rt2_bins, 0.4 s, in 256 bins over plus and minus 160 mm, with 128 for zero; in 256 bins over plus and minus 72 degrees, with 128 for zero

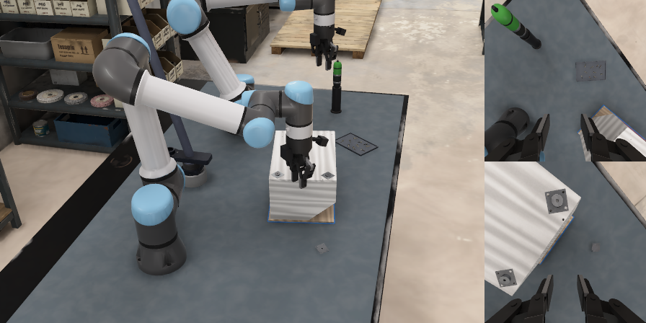R 435 -204 204, -1 0 -100, 72 -69 -1, 36. L 399 402 320, 0 1 -100, 76 -65 0, 46. Camera 736 -1582 1143, -28 80 -53, 95 29 -6

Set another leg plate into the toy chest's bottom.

0 173 95 81 128 128 115 144 128 128 128 128 128 128 118
